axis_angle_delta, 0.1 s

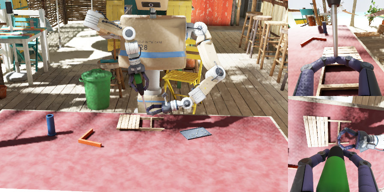R 348 -54 231, 0 19 -98, 0 98 19, 28, tips 0 -22 146, 0 22 146. L 350 -24 95, 0 -97 -25, -100 0 0, 0, tips 0 7 129, 0 -6 130. Base. Camera 1936 49 828, -93 -5 -37, -5 100 0

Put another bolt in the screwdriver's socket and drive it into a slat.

right position: 0.0 0.0 -0.1; rotation: 0.73 0.19 -0.66 0.1; gripper: 1.3; thumb: 0.0 2.8 -1.3; index: 0.0 -3.9 -2.0
left position: 0.0 -0.1 0.1; thumb: 0.0 -1.0 -0.7; index: 0.0 1.6 -1.2
base: 0.0 0.0 0.0
